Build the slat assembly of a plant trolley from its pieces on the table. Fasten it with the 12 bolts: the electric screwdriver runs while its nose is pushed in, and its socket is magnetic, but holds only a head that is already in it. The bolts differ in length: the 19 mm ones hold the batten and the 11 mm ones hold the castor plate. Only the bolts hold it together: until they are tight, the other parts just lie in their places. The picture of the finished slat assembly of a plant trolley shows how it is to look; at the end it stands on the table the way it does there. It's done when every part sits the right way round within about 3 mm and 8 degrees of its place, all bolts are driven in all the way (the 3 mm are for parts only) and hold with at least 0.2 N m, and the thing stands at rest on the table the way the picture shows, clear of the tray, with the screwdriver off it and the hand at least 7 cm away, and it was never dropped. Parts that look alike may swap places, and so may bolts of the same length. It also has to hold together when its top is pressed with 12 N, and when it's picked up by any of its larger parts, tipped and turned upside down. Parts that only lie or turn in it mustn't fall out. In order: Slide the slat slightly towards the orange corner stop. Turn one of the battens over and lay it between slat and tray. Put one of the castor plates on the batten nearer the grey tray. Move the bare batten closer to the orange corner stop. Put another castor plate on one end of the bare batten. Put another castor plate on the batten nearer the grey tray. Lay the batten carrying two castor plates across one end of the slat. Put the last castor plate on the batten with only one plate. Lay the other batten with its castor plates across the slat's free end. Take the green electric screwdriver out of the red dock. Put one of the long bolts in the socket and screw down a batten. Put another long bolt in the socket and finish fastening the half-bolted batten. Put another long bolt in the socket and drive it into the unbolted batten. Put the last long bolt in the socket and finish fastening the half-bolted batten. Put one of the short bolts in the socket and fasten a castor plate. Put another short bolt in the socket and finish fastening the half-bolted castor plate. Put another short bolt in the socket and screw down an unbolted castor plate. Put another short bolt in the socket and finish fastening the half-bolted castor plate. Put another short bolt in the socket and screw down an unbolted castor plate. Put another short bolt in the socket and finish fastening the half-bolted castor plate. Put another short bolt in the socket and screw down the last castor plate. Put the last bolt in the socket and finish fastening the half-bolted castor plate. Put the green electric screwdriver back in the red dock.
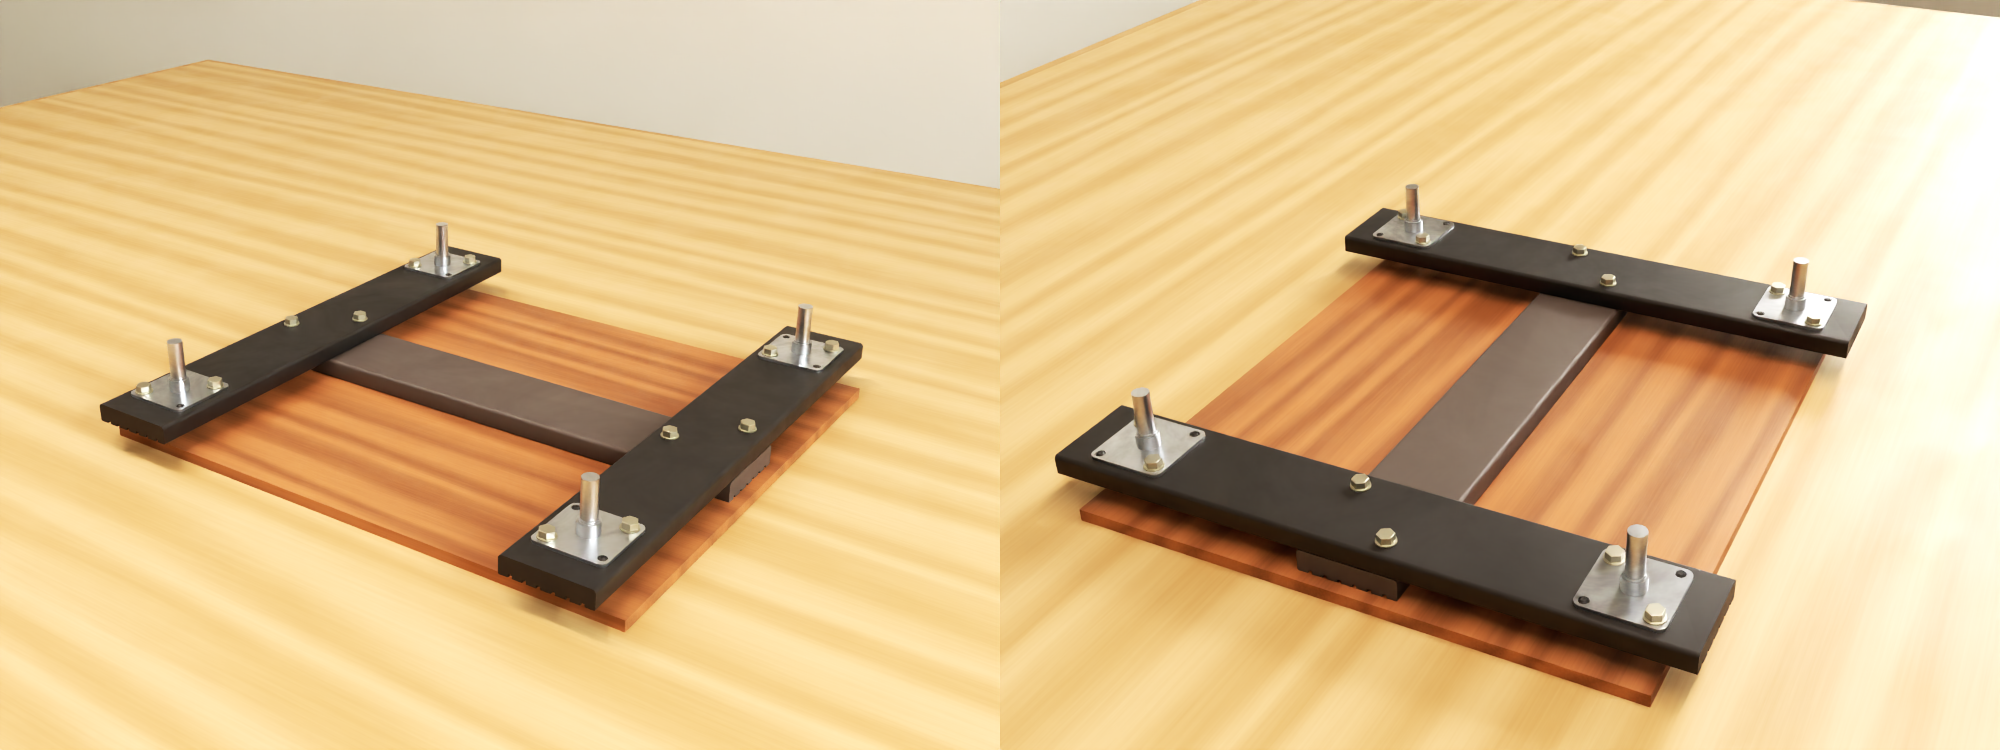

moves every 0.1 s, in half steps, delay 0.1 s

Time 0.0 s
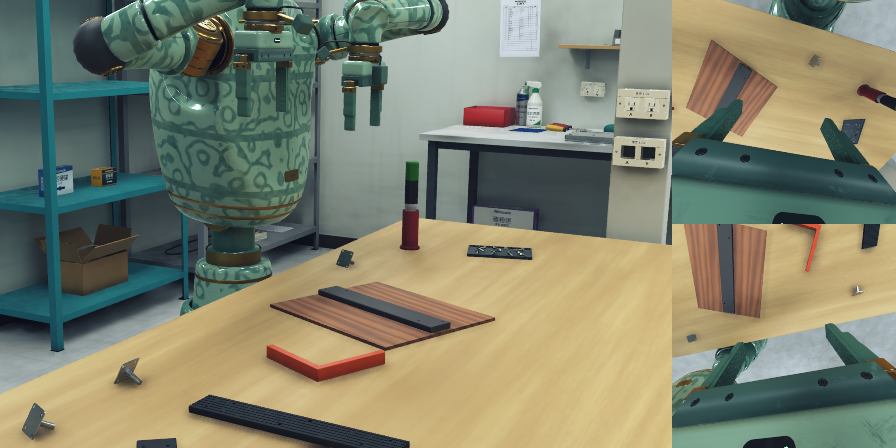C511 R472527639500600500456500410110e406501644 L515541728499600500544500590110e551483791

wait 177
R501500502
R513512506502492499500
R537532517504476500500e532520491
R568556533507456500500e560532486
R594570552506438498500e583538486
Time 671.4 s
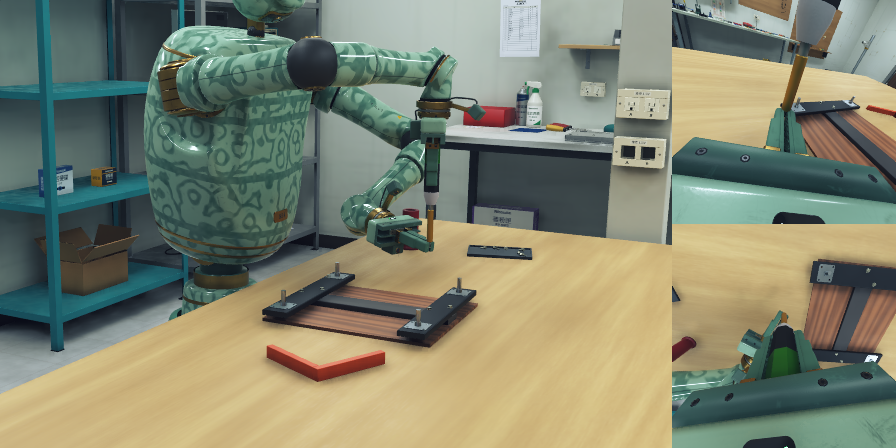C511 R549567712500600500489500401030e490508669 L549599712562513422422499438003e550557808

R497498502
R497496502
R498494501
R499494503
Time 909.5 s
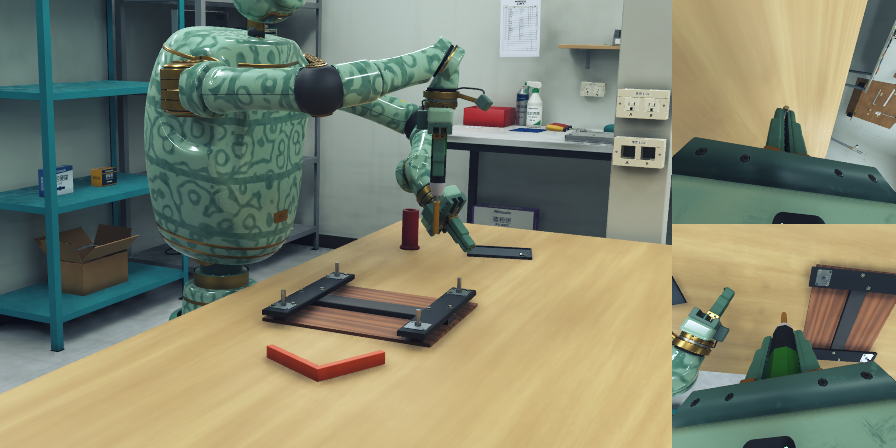C511 R552562712499600500489500401030e493519671 L572605739550561438522422441003e553549842

L448482440521544421500
L449484442523540420500
L449486442524536419500e498516426
L448484440527532415500
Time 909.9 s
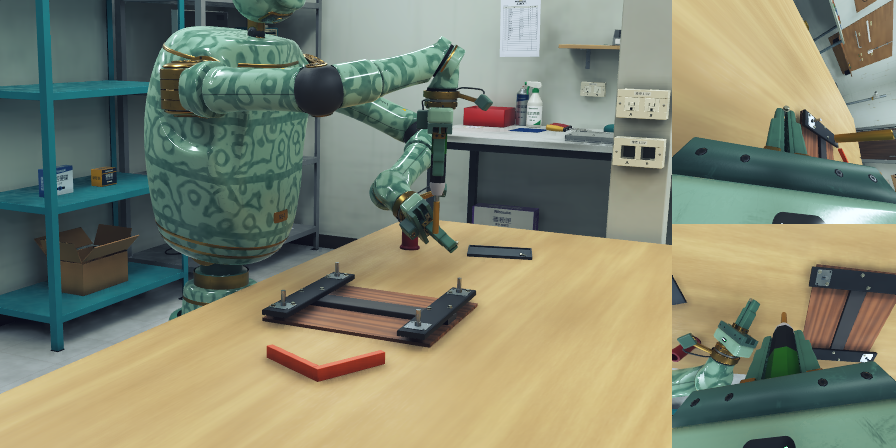C511 R552562712499600500489500401030e493519671 L561602726558540429459439432003e553554830

L451482441526526417500
L454484446524520426500
L464486459519512441500
L474490474512508459500e491502456
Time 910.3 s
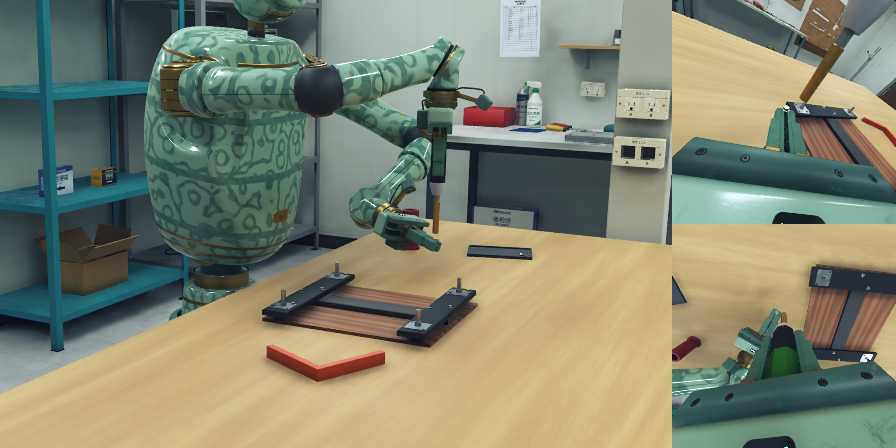C511 R552562712499600500489500401030e493519671 L552599714562519423425485436003e552557814

L484496486507504477500
L492498495504502491500
hold
L500498500500500500500
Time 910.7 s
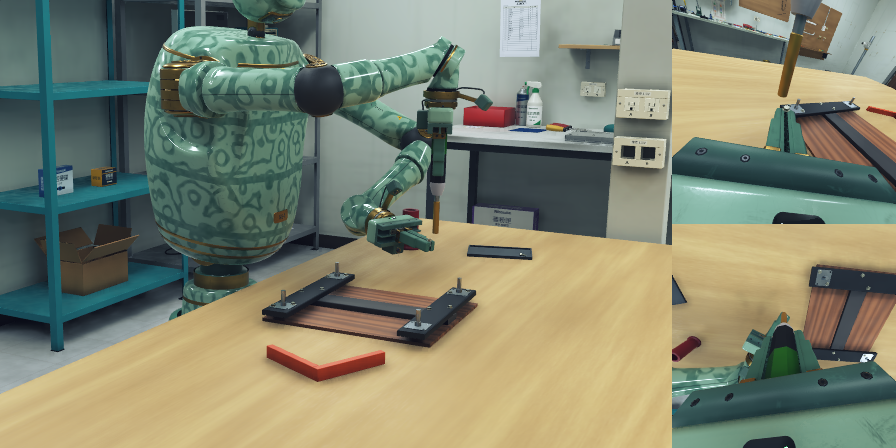C511 R552562712499600500489500401030e493519671 L549598712562513422422500438003e550558808

L500498500
hold
hold
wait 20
R491498501
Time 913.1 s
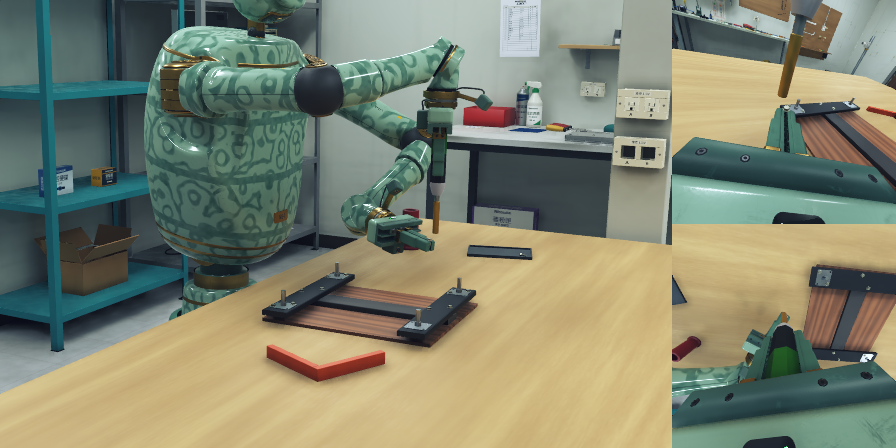C511 R552562712499600500489500401030e493519671 L549598712562513423422500438003e550558808

R479500501
R478504499
R488506500
R497506499
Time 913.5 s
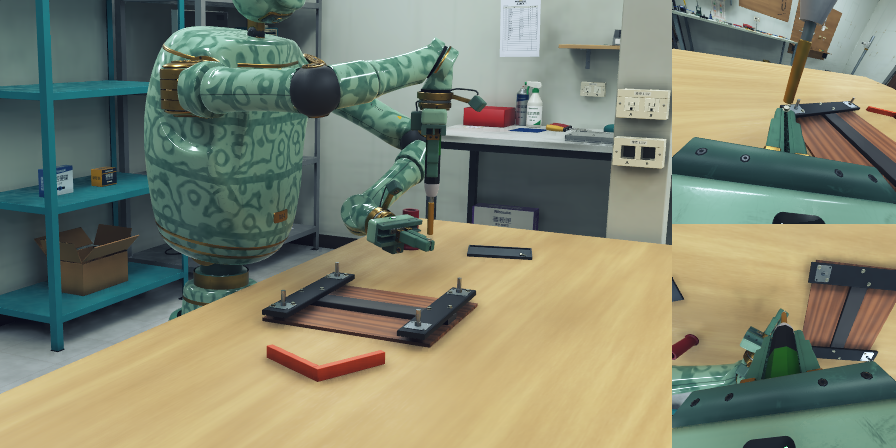C511 R549563712500600500489500401030e492519669 L549598712562513423422500438003e550558808

R501504502
R500504500 L498498501
R498504501
R498504501
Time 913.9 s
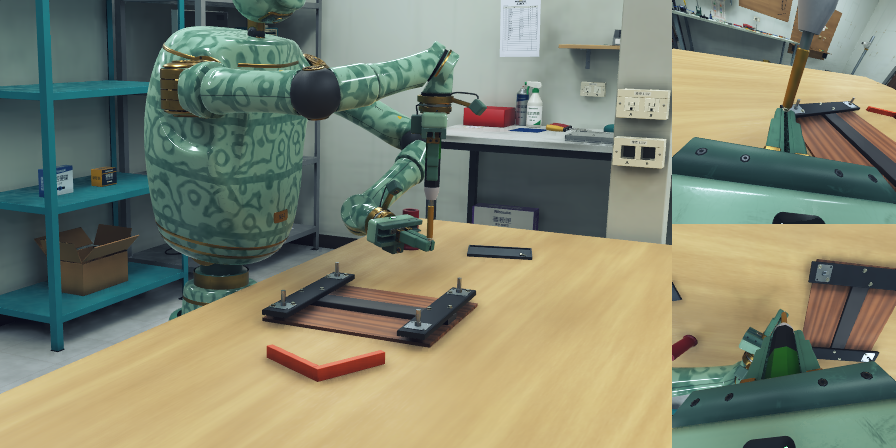C511 R549564712499600500489500401030e492520669 L549598712562513423422500438003e550558808

R498506501
R498508501
R498510501
R500510500
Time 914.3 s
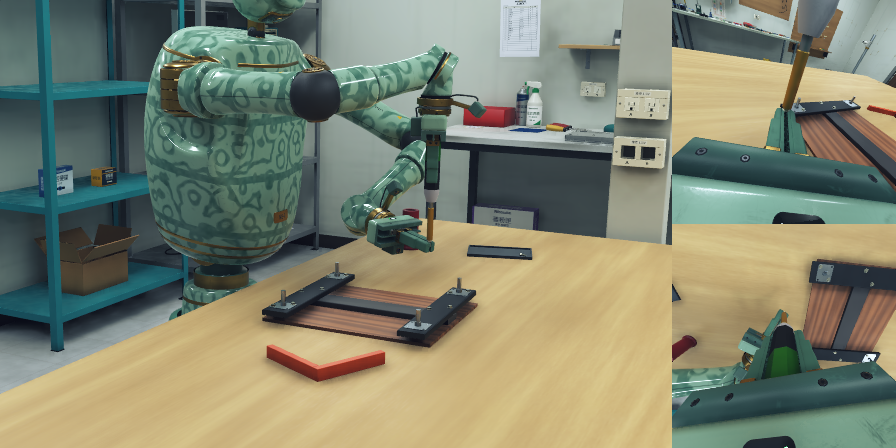C511 R549565712500600500489500401030e492521669 L549599712562514423422500437003e550558808

hold
R499506498e500514500
hold
hold
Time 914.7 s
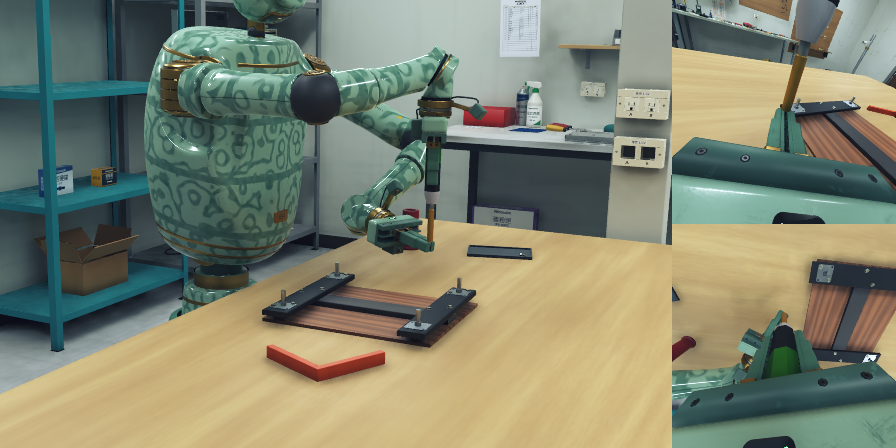C511 R549566712499600500489500401030e492522669 L549598712562514423422500438002e550558808

R498504501
hold
hold
R498500501
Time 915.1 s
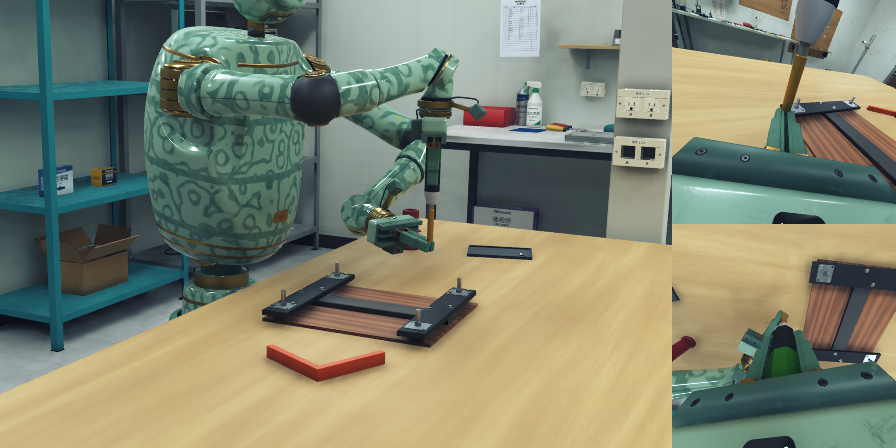C511 R549566712499600500489500401030e492523669 L549598712562513423422500438003e550558808

R497496499
R497494499
R496492500
hold
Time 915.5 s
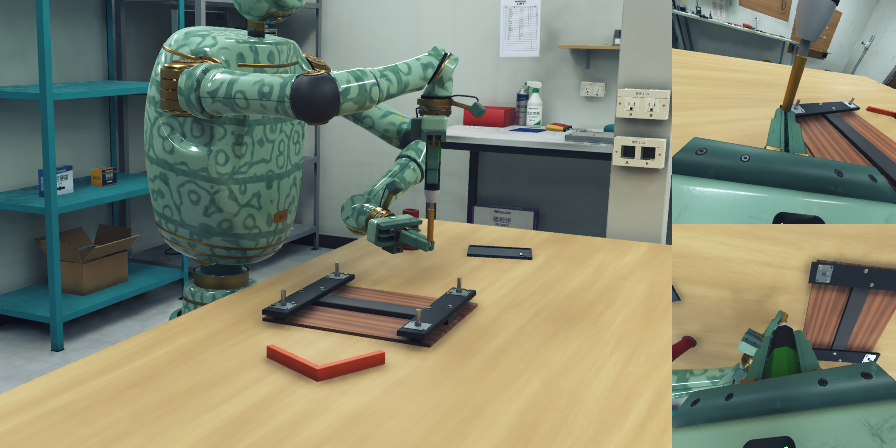C511 R549565712500600500489500401030e492522669 L549598712562513422422500438002e550558808

hold
R498496501
hold
hold
hold
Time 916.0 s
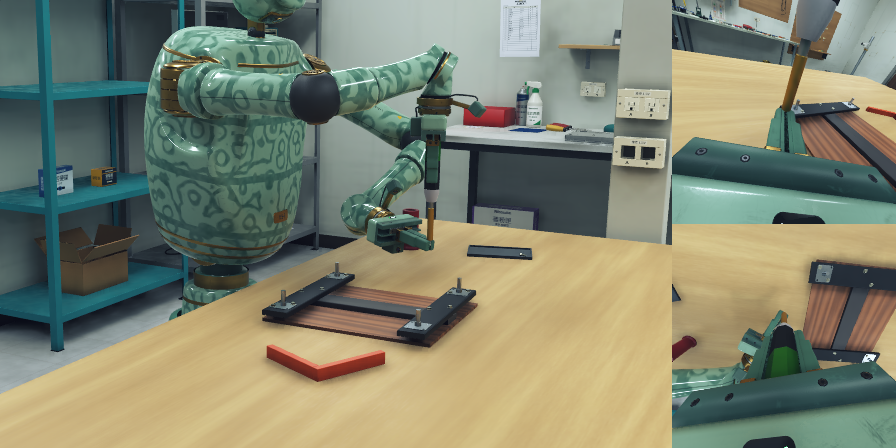C511 R549565712500600500489500401030e492522669 L549598712562513422422500438002e550558808

hold
hold
hold
hold
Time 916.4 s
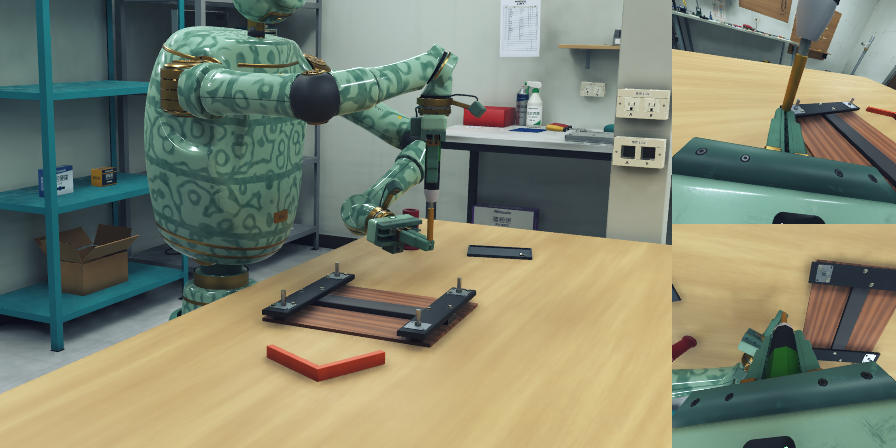C511 R549565712500600500489500401030e492522669 L549598712562513422422500438002e550558808

hold
hold
hold
hold
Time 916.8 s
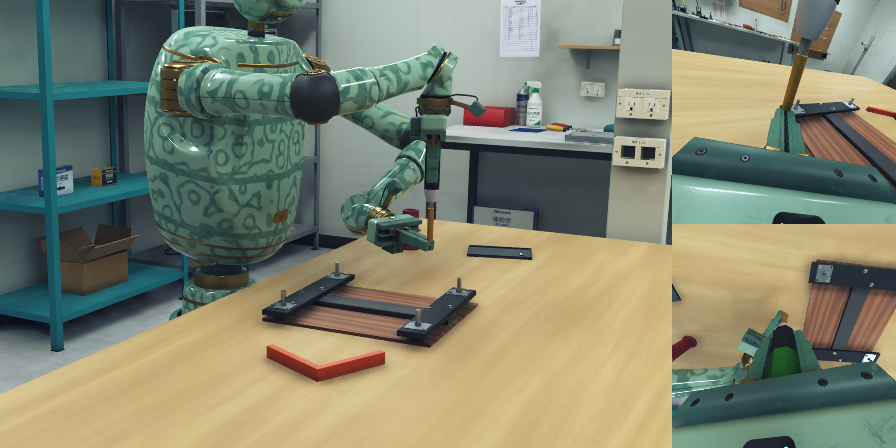C511 R549565712500600500489500401030e492522669 L549598712562513423422500438003e550558808

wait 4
L500500500500500500515
L500500500500500500513
hold
hold
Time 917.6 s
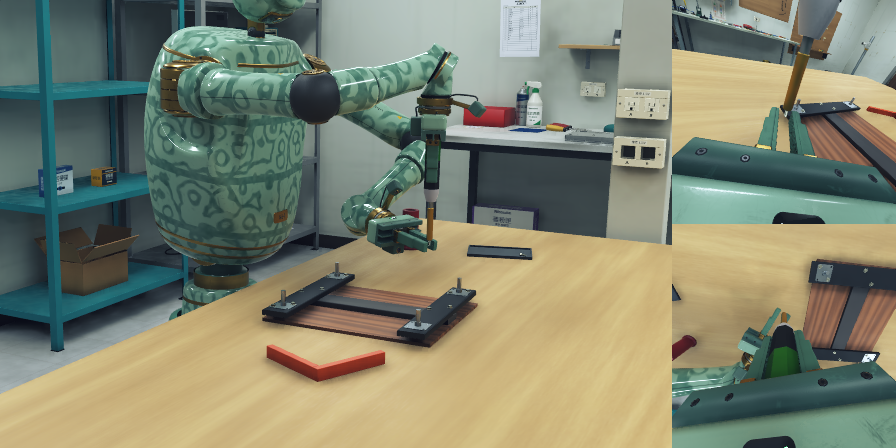C511 R549565712499600500489500401030e492522669 L549598712562513423422500438016e550558808

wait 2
L498498501
R498494501
R498486501
R498478501 L498498504
R498472494 L495498508500500500493
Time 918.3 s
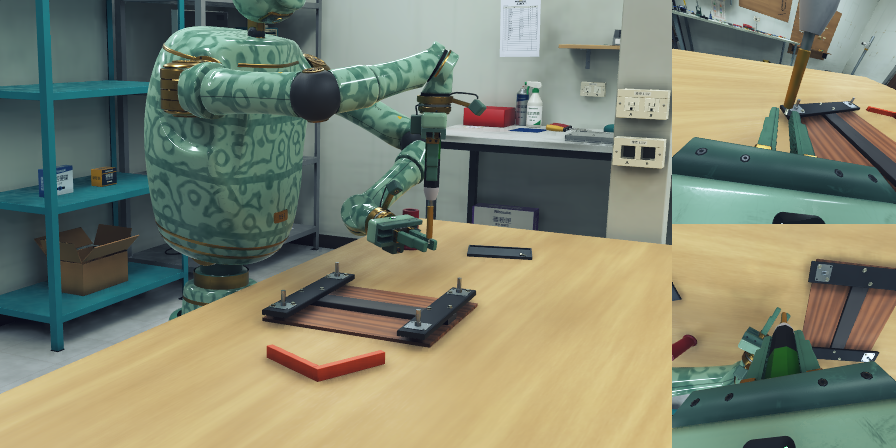C511 R549564712499600500489500401030e492521669 L549598712562513423422500438016e550558808

R495470482 L492498514499500503500
R491476459 L497498525495496515500
R486484436 L506500536489492531500
R483494416 L520504544480486548500
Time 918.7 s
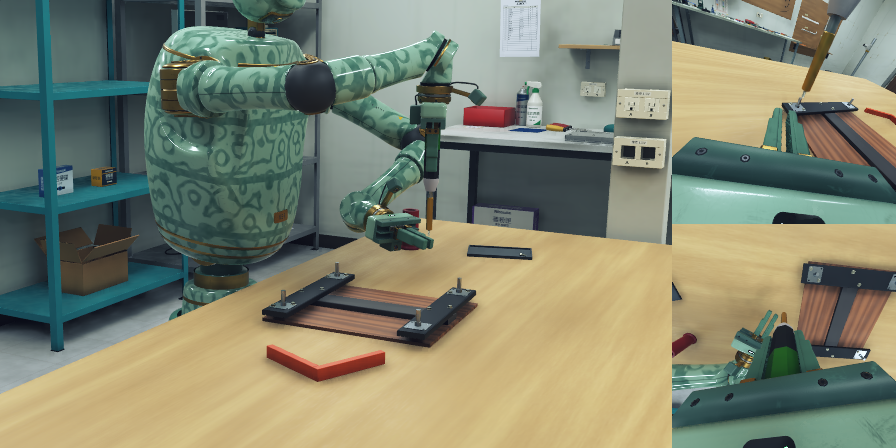C511 R548559706500600500489500401030e490518666 L549598716562516423423493436008e551558811

R480500404 L538506549472480565500e507496567
R478502401 L550508553470474576500
R478500398e454518460 L556508555467468580500
R479500400 L555508558467462580500
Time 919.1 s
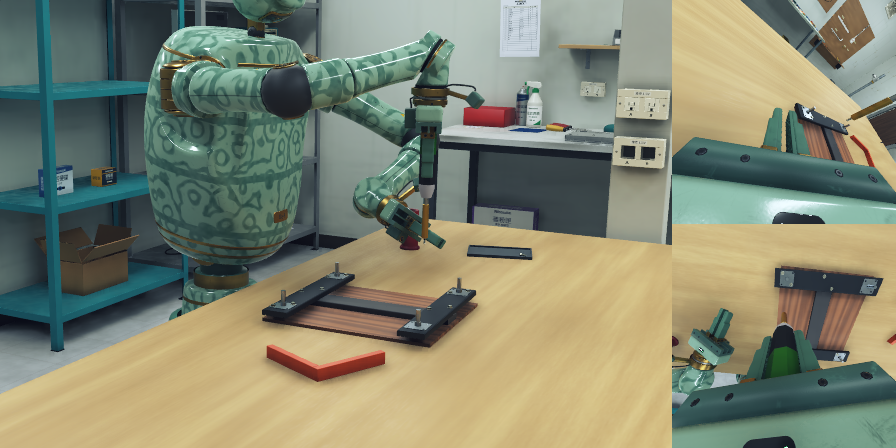C511 R544559686500600501489500401030e481519657 L557599726563532429448448432008e552558824

R478502398 L555508558467458580500
R477504399 L555510558468454577500
R477502396 L557508556469450574500e499486550
R477500396 L556508555469446571500
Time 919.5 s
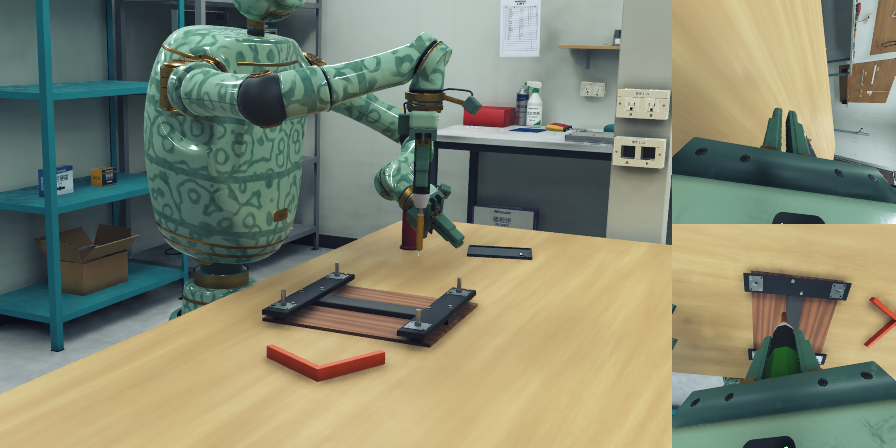C511 R539560665499600501489500401030e471522650 L569601738560552439509419441008e551556839

R479500395 L555508553472442567500
R479500395 L554508556473436566500
R480502397 L554508556474434564500
R481504406 L552506557476430560500e501484516
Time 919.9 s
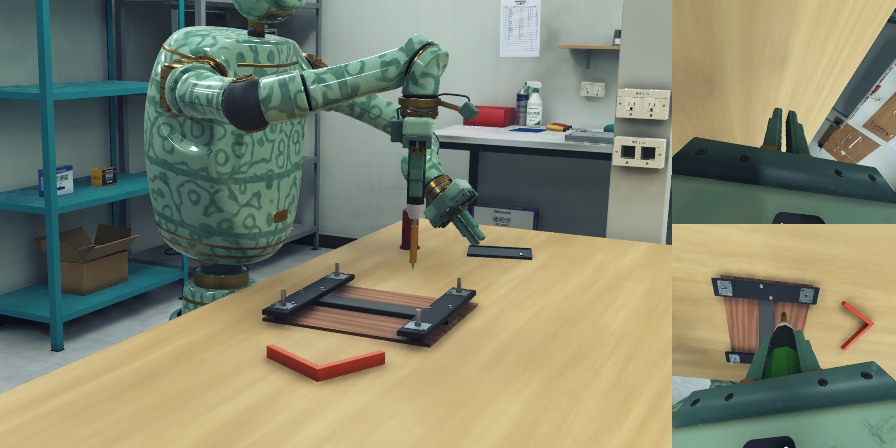C511 R535561643499600501489501401030e465524646 L580603749554568451567430475008e550553847

R484510418 L551506558479428556500
R488520439 L551504558481424552500
R494530464 L551506558481422549500
R498540485 L552504557484418546500
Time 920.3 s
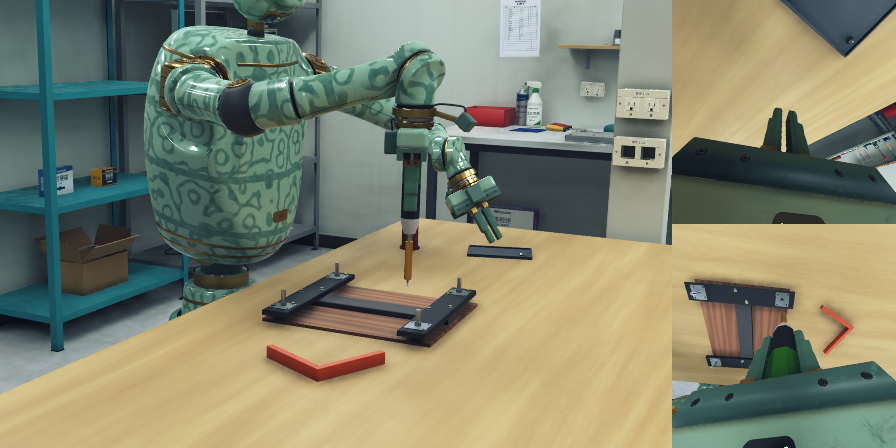C511 R532564627499600501489501401030e464525645 L591605760546582466589462527008e550551850

R498546497 L551506558486414542500
R498546501 L551504558488414538500e512484485
R499540503 L553506559491412534500
R499532503 L554508556493414530500
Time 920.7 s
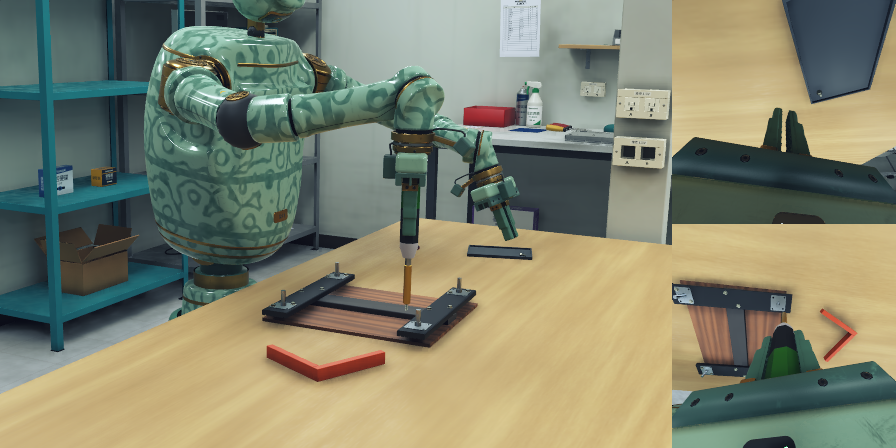C511 R532574626499600500489500401030e463531645 L603606772535592482562492578008e552549848

R499520503 L545512549496422524500
R498508501 L534516543499438517500
R499500503 L524522530500456512500
L514522515499476506500
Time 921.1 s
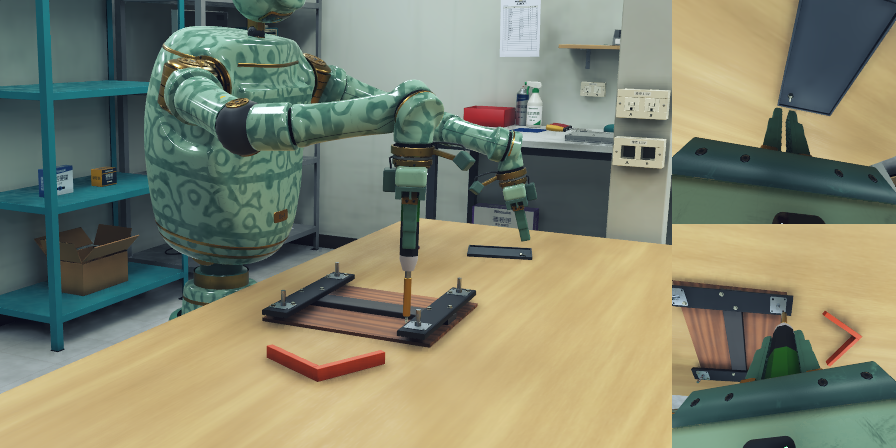C511 R532578626499600500489500401030e463533646 L611609782525597495516501599008e554547843

L506518506501490502500
L501512502
hold
hold
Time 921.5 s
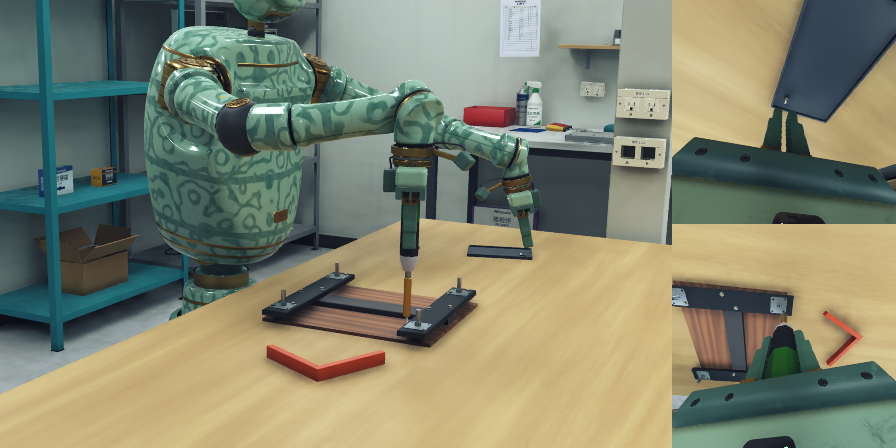C511 R532578626499600500489500401030e463533646 L613613783523597498508500600008e554549840

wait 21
R500498500
R503502501
R503504501
R503504501
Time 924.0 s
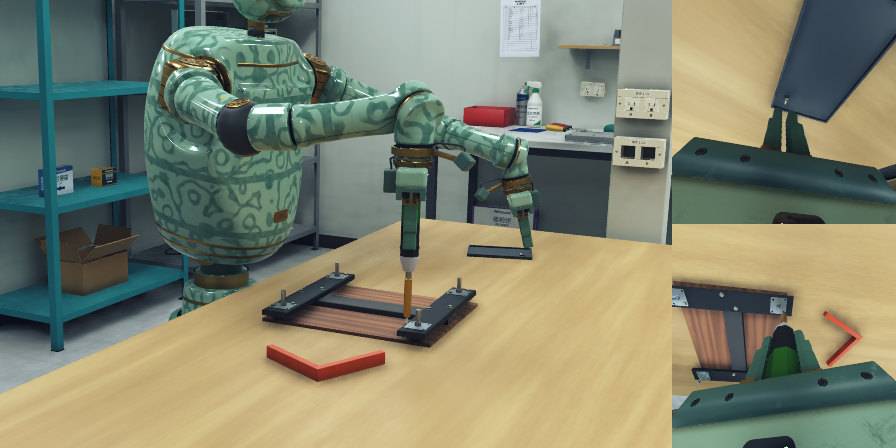C511 R532579626499600500489500401030e463534646 L613613783523597498509500600008e554549840

R500502500
R500502500
R498502501
R498496501
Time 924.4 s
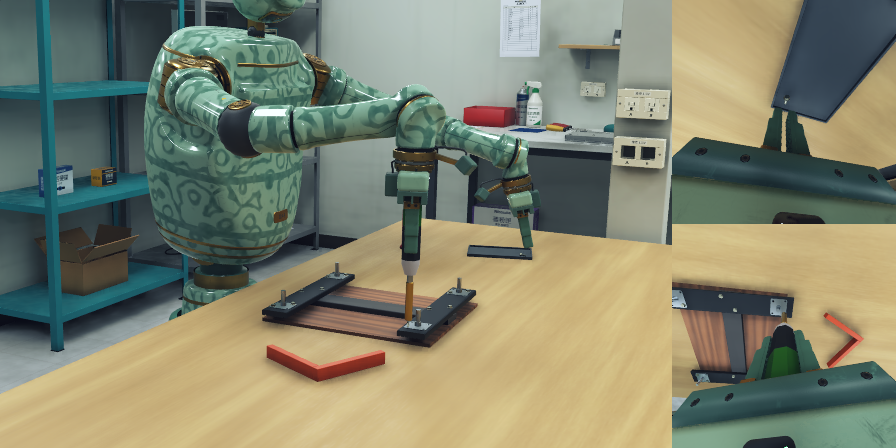C511 R533580626499600500489500401030e464534646 L613613783523597498509500600008e554549840

hold
hold
hold
hold
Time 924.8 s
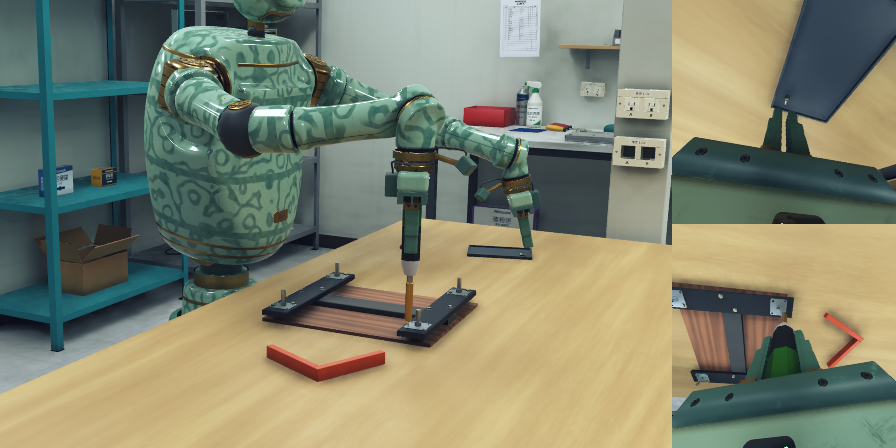C511 R532580626499600500489500401030e463534646 L613613783523597498509500600008e554549840

hold
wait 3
R499498503
R499498506
R497498507
